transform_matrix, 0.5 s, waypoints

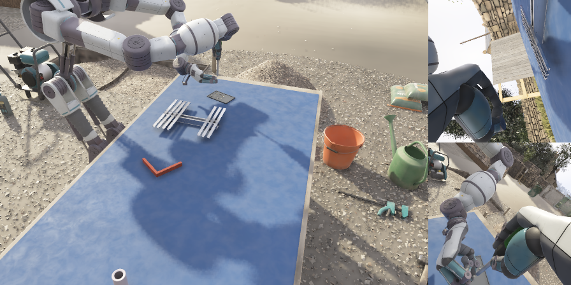R 743 185 312, -6 16 -99, -46 87 17, 17, tips 24 40 153, 33 75 154, 8 79 155. L 749 190 161, 95 25 -18, -30 91 -28, 0, tips 24 -50 132, 28 -66 135, 9 -54 84. Base. Camera 1220 -1434 968, -23 77 -59, 95 30 2
right matrix: -0.883 -0.465 -0.059 0.743 -0.468 0.870 0.158 0.185 -0.022 0.167 -0.986 0.312; gripper: 0.017; thumb: 0.024 0.040 0.153; index: 0.033 0.075 0.154; middle: 0.008 0.079 0.155
left matrix: -0.095 -0.295 0.951 0.749 -0.321 0.913 0.251 0.190 -0.942 -0.281 -0.181 0.161; gripper: 0.000; thumb: 0.024 -0.050 0.132; index: 0.028 -0.066 0.135; middle: 0.009 -0.054 0.084
base: 0.000 0.000 0.000

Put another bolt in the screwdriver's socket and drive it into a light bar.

right matrix: -0.883 -0.467 -0.047 0.741 -0.468 0.869 0.161 0.183 -0.034 0.164 -0.986 0.296; gripper: 0.002; thumb: 0.022 0.065 0.144; index: 0.032 0.070 0.152; middle: 0.008 0.060 0.145
left matrix: -0.095 -0.295 0.951 0.749 -0.321 0.913 0.251 0.189 -0.942 -0.281 -0.181 0.162; thumb: 0.024 -0.052 0.131; index: 0.028 -0.064 0.134; middle: 0.009 -0.055 0.083
